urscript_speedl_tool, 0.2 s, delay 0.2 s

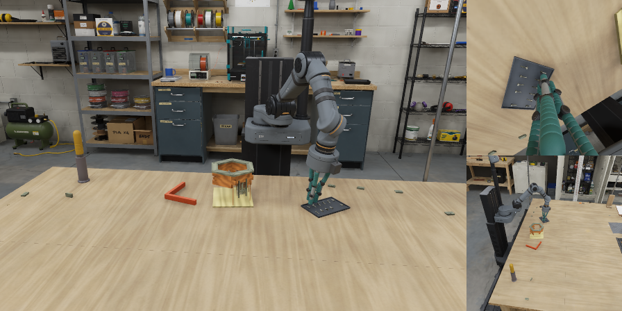R 286 564 1134, -10 98 15, -99 -9 -7, 12. Base. Camera 595, 0 33 94, 100 0 0

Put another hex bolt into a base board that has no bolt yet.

speedl(in_tool([0.000, -0.006, 0.009, 0.00, 0.00, 0.00]), a=5)
rq_move(231)
set_base([0.000, 0.000, 0.00])
